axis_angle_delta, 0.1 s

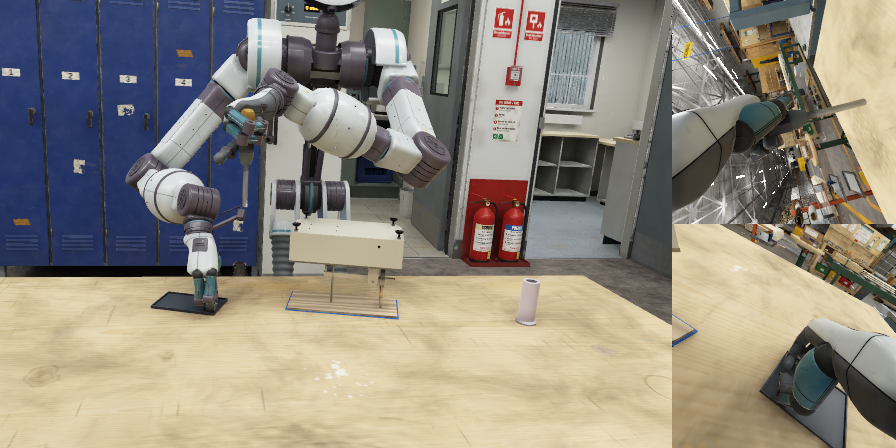R 649 -316 1, 1 12 -99, 99 -10 0, 1, tips 24 43 133, 27 73 135, 9 55 92. L 821 -218 399, 87 35 -35, -40 91 -9, 0, tips 84 -118 98, 31 -46 88, 8 -47 77. Base. Camera 1963 -282 532, -95 18 -24, 17 98 6

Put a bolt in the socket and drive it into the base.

right position: 0.0 0.0 -0.1; rotation: -0.08 0.99 0.10 0.1; gripper: 0.0; thumb: 0.0 0.5 0.0; index: 0.1 -0.5 0.0; middle: 0.0 -0.1 0.0
left position: 0.0 0.0 0.1; rotation: -0.41 0.87 0.27 0.4; thumb: 0.0 0.0 0.1; index: 0.0 -0.1 -0.4; middle: -0.1 -0.3 -0.4
base: 0.0 0.0 0.0
